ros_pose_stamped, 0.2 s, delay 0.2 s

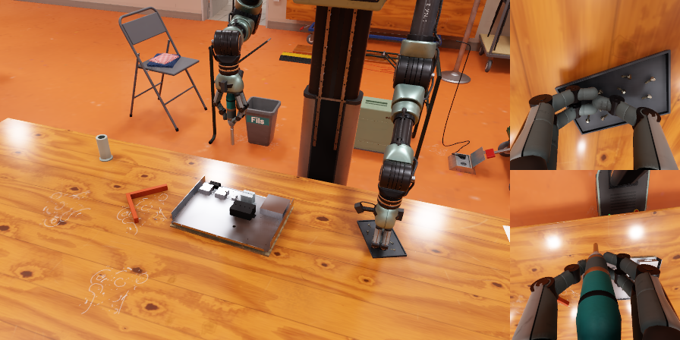R 234 -272 226, -1 2 -100, 6 100 2, 19, tips 0 -18 145, 12 19 146, -12 17 146. L 417 242 8, 0 1 -100, -100 -3 0, 0, tips 0 5 129, 12 -4 130, -12 -3 130. Base. Camera 1317 167 827, -78 -26 -57, -32 95 2
right_pose: {position: {x: 0.2340, y: -0.2717, z: 0.2257}, orientation: {x: -0.030, y: -1.000, z: -0.008, w: 0.004}}
right_gripper: {position: 0.0194}
right_thumb: {thumb_x: 0.0000, thumb_y: -0.0183, thumb_z: 0.1450}
right_index: {index_x: 0.0115, index_y: 0.0194, index_z: 0.1463}
right_middle: {middle_x: -0.0115, middle_y: 0.0170, middle_z: 0.1460}
left_pose: {position: {x: 0.4174, y: 0.2415, z: 0.0078}, orientation: {x: -0.719, y: 0.695, z: 0.002, w: 0.002}}
left_gripper: {position: 0.0000}
left_thumb: {thumb_x: 0.0000, thumb_y: 0.0053, thumb_z: 0.1287}
left_index: {index_x: 0.0115, index_y: -0.0045, index_z: 0.1298}
left_middle: {middle_x: -0.0115, middle_y: -0.0032, middle_z: 0.1300}
base: {forward: 0.0000, left: 0.0000, turn_left: 0.000}

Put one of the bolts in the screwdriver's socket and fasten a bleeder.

right_pose: {position: {x: 0.2815, y: -0.2396, z: 0.2343}, orientation: {x: -0.246, y: -0.967, z: -0.064, w: 0.026}}
right_gripper: {position: 0.0045}
right_thumb: {thumb_x: 0.0000, thumb_y: 0.0067, thumb_z: 0.1337}
right_index: {index_x: 0.0115, index_y: -0.0045, index_z: 0.1354}
right_middle: {middle_x: -0.0115, middle_y: 0.0000, middle_z: 0.1397}
left_pose: {position: {x: 0.4223, y: 0.2364, z: 0.0556}, orientation: {x: -0.728, y: 0.686, z: -0.003, w: -0.008}}
left_thumb: {thumb_x: 0.0000, thumb_y: 0.0033, thumb_z: 0.1274}
left_index: {index_x: 0.0115, index_y: -0.0028, index_z: 0.1289}
left_middle: {middle_x: -0.0115, middle_y: -0.0016, middle_z: 0.1291}
